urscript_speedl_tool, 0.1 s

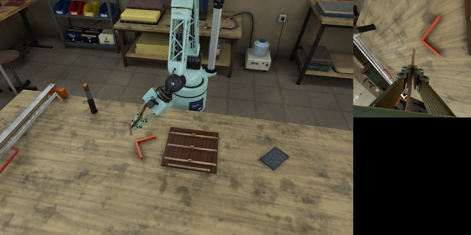R -230 911 861, -66 73 -16, 63 43 -65, 8. Base. Camera 1120, 0 70 71, 100 0 0

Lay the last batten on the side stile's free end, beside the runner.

speedl(in_tool([0.094, 0.044, -0.095, -0.09, 0.09, -0.70]), a=5)
rq_move(255)
set_base([0.000, 0.000, 0.00])
